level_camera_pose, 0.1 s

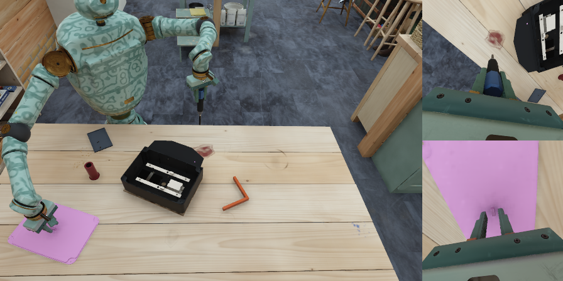R -597 1048 420, 0 100 0, -27 0 -96, 25. L -15 764 907, 1 100 -2, -85 0 -53, 27. Base. Camera 1083, 3 76 65, 100 -4 0
R351762355500600500473500404025 L496691477501600498415500447027 B500500500

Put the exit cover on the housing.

R351765355500600499472500404025 L496691477501600498415500447000
